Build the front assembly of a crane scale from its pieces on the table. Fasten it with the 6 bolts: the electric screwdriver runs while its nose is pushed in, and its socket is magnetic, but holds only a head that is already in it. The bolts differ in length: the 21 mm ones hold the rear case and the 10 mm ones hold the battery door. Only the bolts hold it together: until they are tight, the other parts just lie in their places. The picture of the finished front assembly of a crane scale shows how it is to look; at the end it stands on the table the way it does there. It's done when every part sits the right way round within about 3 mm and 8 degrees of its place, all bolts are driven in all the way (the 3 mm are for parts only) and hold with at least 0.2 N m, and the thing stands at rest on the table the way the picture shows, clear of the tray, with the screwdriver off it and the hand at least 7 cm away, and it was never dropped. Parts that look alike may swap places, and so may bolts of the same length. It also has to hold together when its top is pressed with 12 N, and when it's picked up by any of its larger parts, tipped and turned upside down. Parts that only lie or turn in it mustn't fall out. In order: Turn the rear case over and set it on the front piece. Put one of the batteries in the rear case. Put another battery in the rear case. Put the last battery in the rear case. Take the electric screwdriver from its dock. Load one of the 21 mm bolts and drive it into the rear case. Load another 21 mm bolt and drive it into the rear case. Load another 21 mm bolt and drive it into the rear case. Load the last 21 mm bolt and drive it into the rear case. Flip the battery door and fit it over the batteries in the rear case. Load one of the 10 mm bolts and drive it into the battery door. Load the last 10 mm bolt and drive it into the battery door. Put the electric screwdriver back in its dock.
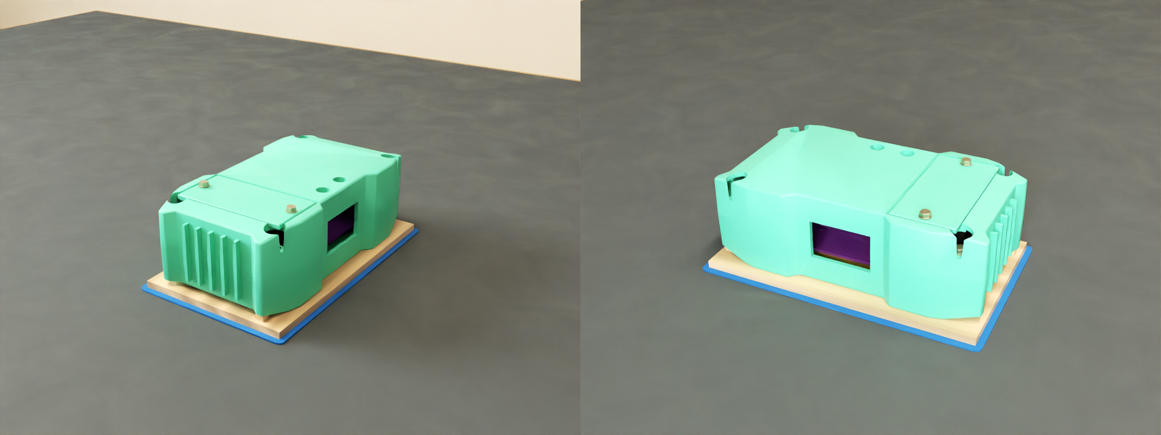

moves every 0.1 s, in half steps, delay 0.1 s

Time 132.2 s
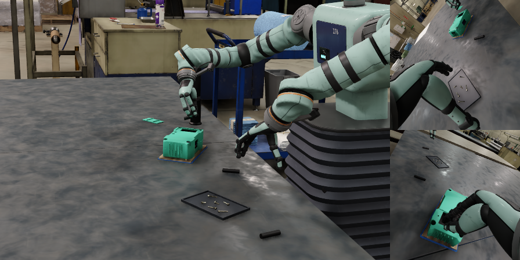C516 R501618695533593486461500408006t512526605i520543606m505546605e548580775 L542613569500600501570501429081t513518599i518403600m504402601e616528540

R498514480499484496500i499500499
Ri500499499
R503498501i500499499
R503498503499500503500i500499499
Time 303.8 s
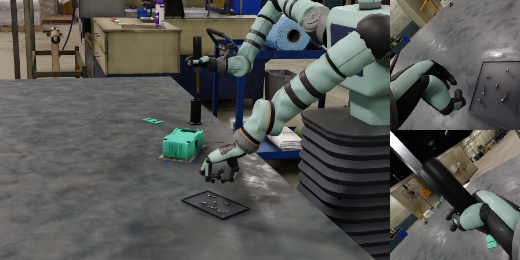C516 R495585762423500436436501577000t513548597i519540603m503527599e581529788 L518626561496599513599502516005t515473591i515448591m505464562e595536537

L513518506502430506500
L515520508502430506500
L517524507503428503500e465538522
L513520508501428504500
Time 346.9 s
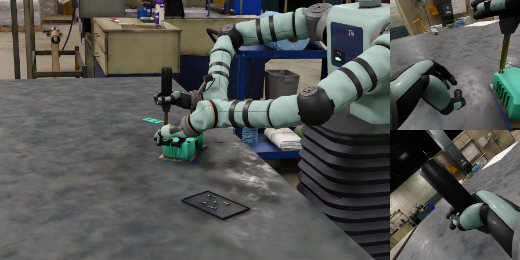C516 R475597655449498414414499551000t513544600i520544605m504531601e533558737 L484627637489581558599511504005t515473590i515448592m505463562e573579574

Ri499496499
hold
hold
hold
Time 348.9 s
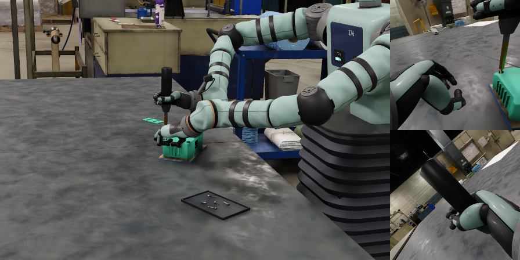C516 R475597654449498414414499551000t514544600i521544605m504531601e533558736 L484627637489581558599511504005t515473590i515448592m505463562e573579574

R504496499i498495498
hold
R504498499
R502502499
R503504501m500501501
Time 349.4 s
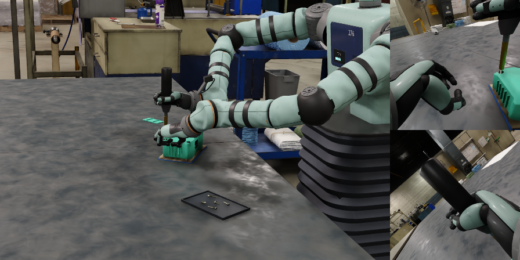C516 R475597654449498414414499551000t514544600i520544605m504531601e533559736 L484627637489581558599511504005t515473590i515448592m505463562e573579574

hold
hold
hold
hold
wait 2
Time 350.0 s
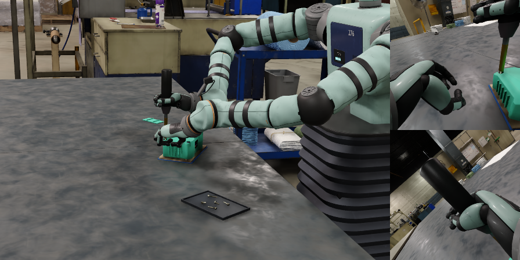C516 R475598654449498414414499551000t514544600i520544605m504531601e533559736 L484627637489581558599511504005t515473590i515448592m505463562e573579574

hold
hold
hold
hold
hold
hold
hold
hold
hold
hold
hold
Ri499496499
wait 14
R502498499t505504498i498493497m499498498
R502502499t506515491i496486494m498493494
R504508499t507524483i495482490m497489490
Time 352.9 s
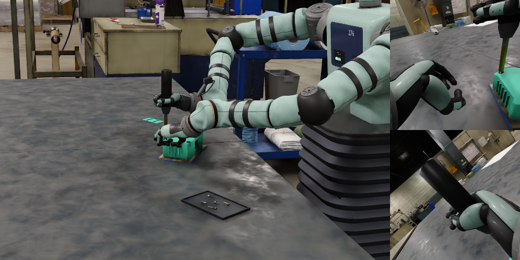C516 R475599654449498414414499551000t514544599i521544605m504530600e533560736 L484627637489581558599511504005t515473590i515448592m505463562e573579574

R504508499m498490492
R503506501m499493494
R503504501t508520485i496485492m499494496
R504502501m499495497
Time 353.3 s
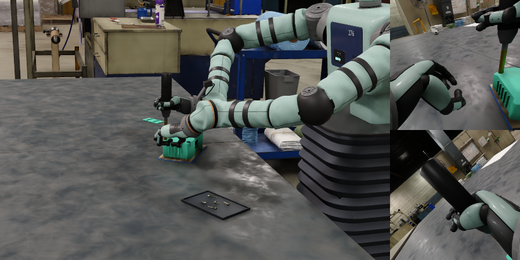C516 R475601654449498414414499551000t513548598i519542604m503526597e533561735 L484627637489581558599511504005t515473590i515448592m505463562e573579574

R504504501m499496497
R503504501i496484492
R500504500t507519486m499495496
Rm499495497
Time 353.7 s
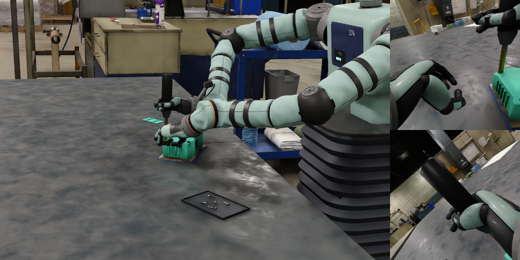C516 R475602654449498414414498551000t513548597i519542604m503526597e533562735 L484627637488581558599511504005t515473590i515448592m505463562e573579574

R503502501i495483491m499496497
R503502501
hold
hold
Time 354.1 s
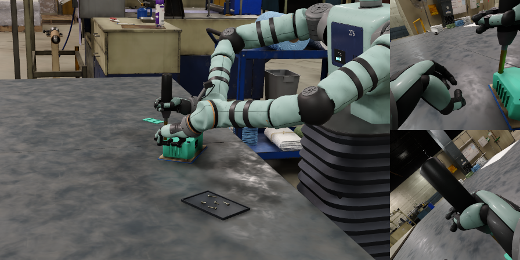C516 R475602654449499414414498551000t514549597i520541604m503526597e533562735 L484627637489581558599511504005t515473590i515448592m505463562e573579574

R502502499m499496498
Rm499497498
hold
Rm499496497
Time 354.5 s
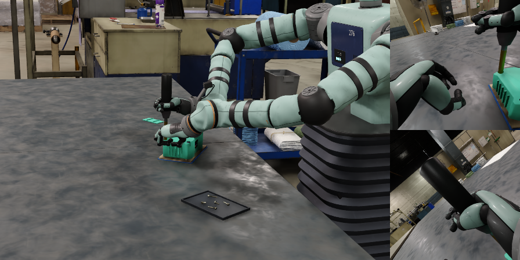C516 R475602654449499414414498551000t514549597i520541604m503526598e533562735 L484627637489581558599511504005t515473590i515448592m505463562e573579574

Rt506518487
hold
R503502501
hold
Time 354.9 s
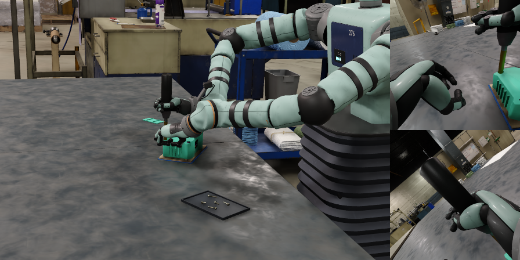C516 R475602654449499414414498551000t514549597i520541604m503526598e533562735 L484627637489581558599511504005t515473590i515448592m505463562e573579574

hold
Rm499497498
hold
hold
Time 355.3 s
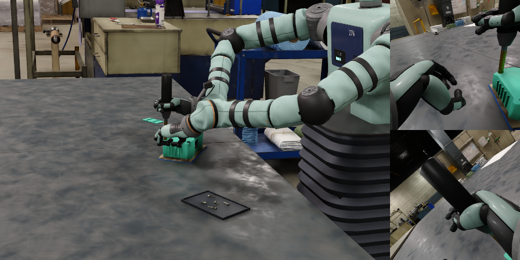C516 R475602654449499414414498551000t514549597i520541604m503526598e533562735 L484627637489581558599511504005t515473590i515448592m505463562e573579574

R503502501
Ri494483491
hold
hold
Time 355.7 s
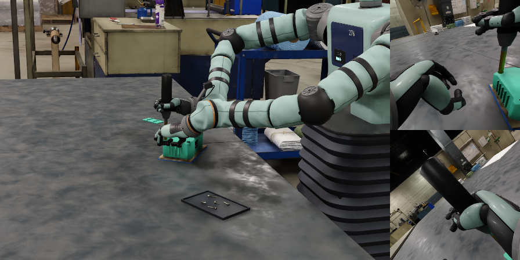C516 R475602654449499414414498551000t514549597i520541604m503526598e533562735 L484627637488581558599511504005t515473590i515448592m505463562e573579574

Ri494483490
R502502499
hold
R504502501i495484491
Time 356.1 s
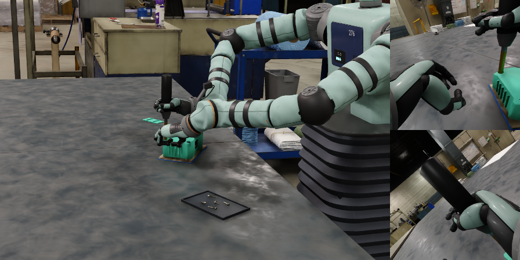C516 R475603654449499414414498551000t514549597i520540603m503526598e533562735 L484627637488581558599511504005t515473590i515448592m505463562e573579574

hold
Rm500497498
R502502499t506518488
hold
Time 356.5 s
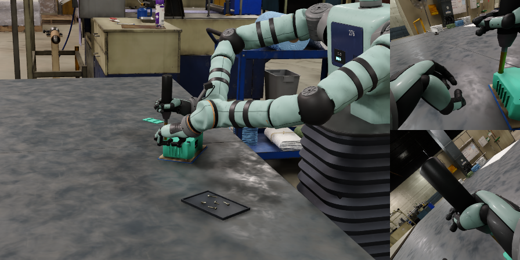C516 R475603654449499414414498551000t513549597i519540603m503526598e533562735 L484627637489581558599511504005t515473590i515448592m505463562e573579574

hold
hold
R502502499
hold
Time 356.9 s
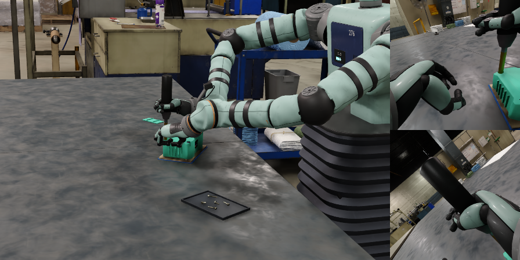C516 R475603654449499414414498551000t513549597i519540603m503526598e533562735 L484627637489581558599511504005t515473590i515448592m505463562e573579574

hold
hold
Rm499498499
R503502501
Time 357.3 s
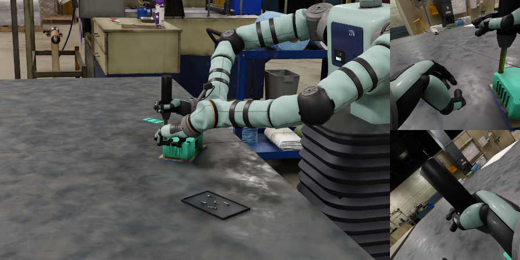C516 R475603654449499414414498551000t513549597i519540603m503526598e533562734 L484627637489581558599511504005t515473590i515448592m505463562e573579574

Ri495483490
Rm499497498
hold
R502502499i495484491
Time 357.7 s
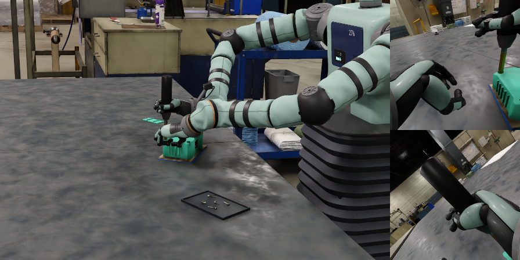C516 R475603654449499414414498551000t513549597i519540603m503527599e533562735 L484627637488581558599511504005t515473590i515448592m505463562e573579574

hold
hold
hold
hold
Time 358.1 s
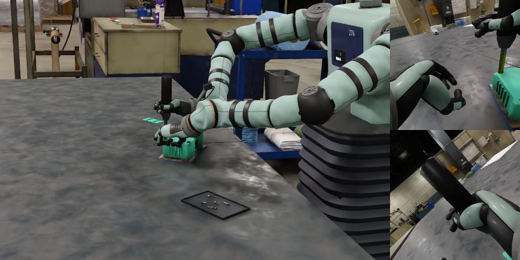C516 R475603654449499414414498551000t514549597i520540603m503527599e533563734 L484627637489581558599511504005t515473590i515448592m505463562e573579574

Rt506517488
hold
hold
hold
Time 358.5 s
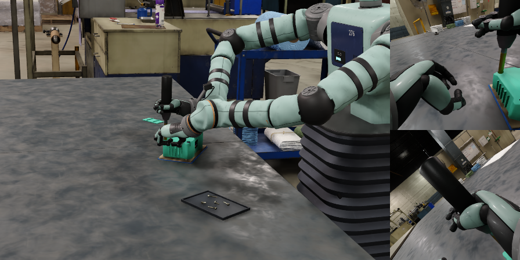C516 R475603654450499414414499550000t514549597i520541603m503526598e533562734 L484627637489581558599511504005t515473590i515448592m505463562e573579574

hold
hold
Rt505517488
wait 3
R504502501
hold
hold
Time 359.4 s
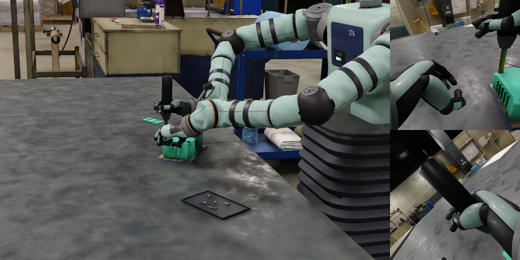C516 R475604654449499414414498551000t514549597i520541603m503526598e533563734 L484627637488581558599511504005t515473590i515448592m505463562e573579574

R502502499
Rt505516489i495483490
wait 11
Rm500498498
hold
Rm500498499
hold
hold
R503496501
R503488501t505516489
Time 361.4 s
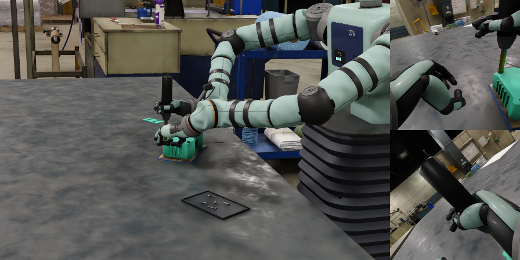C516 R475604654449499414414498551000t513549597i519540603m503526599e533563734 L484627637488581558599511504005t515473590i515448592m505463562e573579574

R502478499
R502468499m499498498
R503462501
R503466501
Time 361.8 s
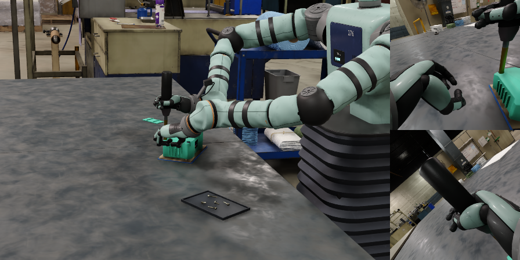C516 R475599654449498414414499551000t513549597i519540603m503526598e533561736 L484627637489581558599511504005t515473590i515448592m505463562e573579574

R504478499
hold
hold
hold
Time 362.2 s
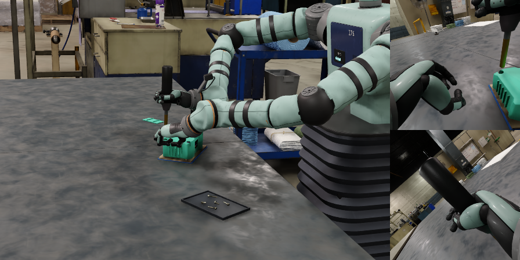C516 R475596654449498414414499551000t513549597i519540603m503526598e533558737 L484627637489581558599511504005t515473590i515448592m505463562e573579574

hold
hold
Rm500499500
hold
Rm500498499
hold
hold
hold
hold
hold
Rt505515490
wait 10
Rm499498498
hold
hold
hold
hold
hold
Rm500499499
Rt504515490
hold
Rm500499500
hold
hold
hold
Rm499498499
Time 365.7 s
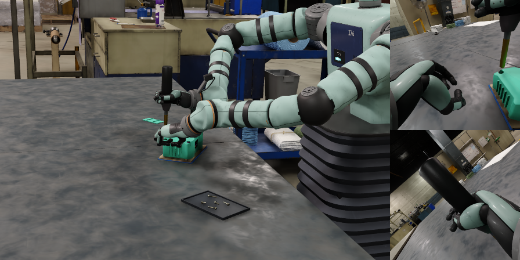C516 R475596654449498414414499551000t513549597i519540603m503526598e533558737 L484627637489581558599511504005t515473590i515448592m505463562e573579574

hold
hold
Rm500498498
hold
hold
Rm500499500
hold
hold
Rm499498498
hold
hold
Rm500499499
hold
Rm500499500
hold
hold
Rm499498499
hold
hold
Rm500498498
Rt504515491
hold
Rm500499499
Rt504515490
Rm499499500
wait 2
Rt504514491m500498498
hold
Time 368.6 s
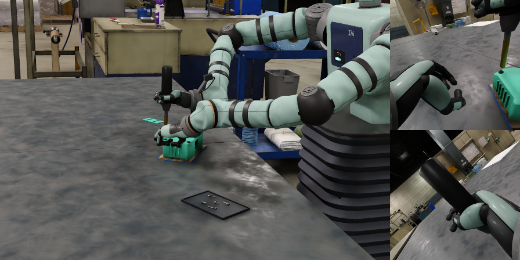C516 R475596654449498414414499551000t513549597i519540603m503526598e533558737 L484627637489581558599511504005t515473590i515448592m505463562e573579574

hold
Rm500499500
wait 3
Rm499498498
hold
hold
Rm500499499
L506498498
L515500489497490499500
Rm500499500 L525502475492478496500
L538506454490462495500
L549510438485446494500
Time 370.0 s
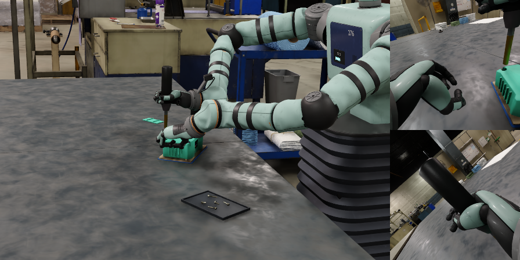C516 R475596654449498414414499551000t513549597i519539603m503526598e533558737 L487628635485582555599510512005t515473590i515448592m505463562e577582572

L556512427485438492500e555554495
Ri495485491 L559512424484432490500
L560514421483430487500
Ri495486492m499498498 L562514419486430483500e535546524
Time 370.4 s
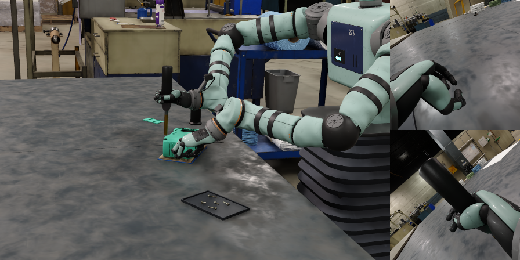C516 R475596654449498414414499551000t513549597i519539603m503526598e533558737 L498631619470589536584507553005t515473590i515448592m505463562e589594569

Ri496487493 L560514419488430483500
Ri496488494 L560516419490432482500
L555520425492436482500
Ri495485492 L549526431494442481500t500501500e513524546
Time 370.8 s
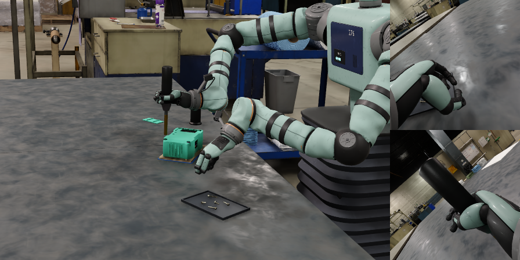C516 R475596654449498414414499551000t513549597i519539603m503526598e533558737 L510634600469594512548504588005t515473590i515448592m505463562e598605576

Ri495484491m500499500 L539524447495454485500
L529518465497470490500
Ri495487492 L515512482498484494500
Ri495487493m499498499
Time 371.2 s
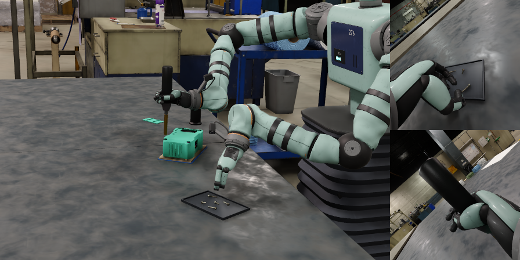C516 R475596654449498414414499551000t513549597i519539603m503526598e533558737 L519639587477597500516503599005t515474590i515448592m505463562e602609583

Rm499498498
Ri496488494
Rt503513492
Ri495486492
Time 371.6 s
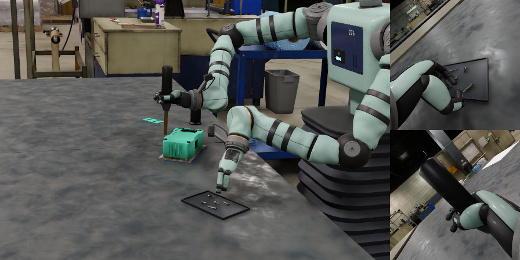C516 R475596654449498414414499551000t513550597i519540603m503526598e533558737 L519640587478598499513504599005t515474590i515448592m505463562e601609584

Ri495484491
R502496499m500499500
Ri495486492
L504496499
Rm500498499
Ri496488493m500498498
hold
